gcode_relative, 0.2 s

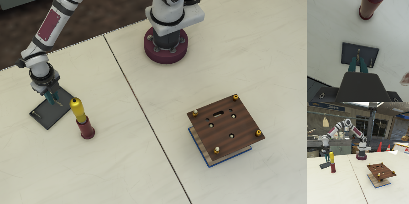R 84 -465 67, -6 -5 -100, 50 -87 1, 11. Camera 719 -395 1005, -45 21 -87, 43 90 0

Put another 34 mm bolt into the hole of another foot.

G91 G1 X10.0 Y20.6 Z31.0 A-2.4 B1.0 C3.0 S0.0
